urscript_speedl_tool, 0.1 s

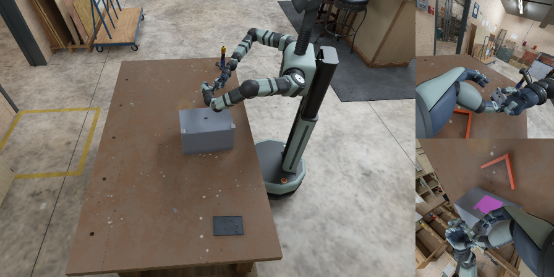R 45 997 1345, -50 -33 -80, -16 94 -29, 22, tips 13 21 105, 20 55 105, 5 55 105, -8 36 49. L 21 979 1311, 50 34 80, 85 0 -53, 46, tips 13 -9 105, 20 -68 105, 5 -68 105, -9 -34 55. Base. Camera 1251, 0 75 67, 100 0 0

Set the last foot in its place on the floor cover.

speedl(in_tool([0.000, 0.000, 0.000, 0.00, 0.00, 0.00]), a=5) # right
rq_move(234) # right
set_thumb([0.000, 0.000, 0.000]) # right
set_index([0.000, 0.000, 0.000]) # right
set_middle([0.000, 0.000, 0.000]) # right
set_ring([0.000, 0.000, 0.000]) # right
speedl(in_tool([0.001, 0.007, -0.073, 0.00, 0.00, 0.00]), a=5) # left
rq_move(108) # left
set_thumb([0.000, 0.000, 0.000]) # left
set_index([0.000, 0.000, 0.000]) # left
set_middle([0.000, 0.000, 0.000]) # left
set_ring([0.000, 0.000, 0.000]) # left
set_base([0.000, 0.000, 0.00])
